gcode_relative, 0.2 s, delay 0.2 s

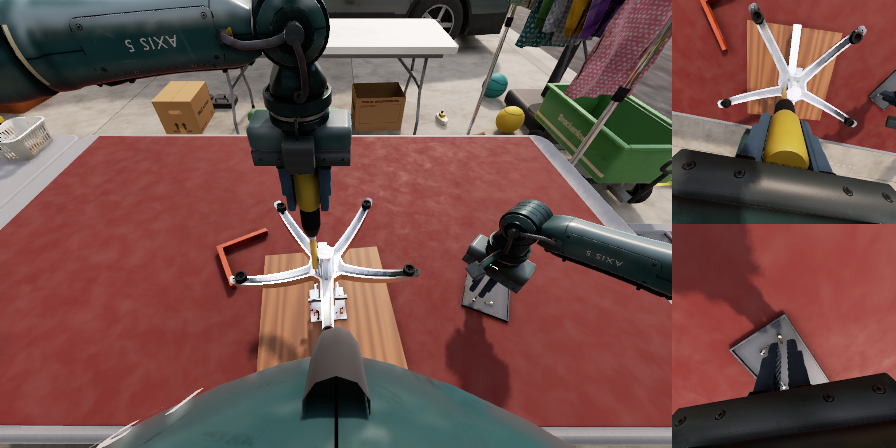R 437 -311 41, -1 1 -100, 70 71 0, 10. L 408 39 326, -1 -1 -100, -1 -100 1, 34. Base. Head 0 47. Camera 109 0 600, 68 0 -73, 0 -100 0

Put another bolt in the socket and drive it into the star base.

T1 G91 G1 X0.0 Y0.0 Z0.0 A0.0 B0.0 C0.0 S9.8
T2 G91 G1 X-1.0 Y0.0 Z-2.3 A0.0 B0.0 C0.0 S0.0
